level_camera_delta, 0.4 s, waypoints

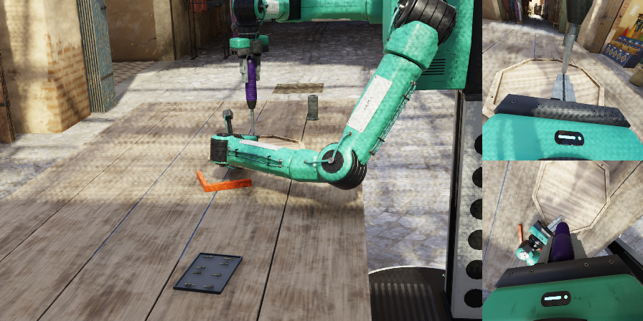R 12 328 1815, 0 100 0, 81 0 58, 33. L 9 516 1807, 41 13 90, 91 0 -41, 2. Base. Camera 589, -2 31 95, 100 5 0

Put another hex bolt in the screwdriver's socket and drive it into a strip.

R500509500500500500490 L500499500500500500498 B500500500
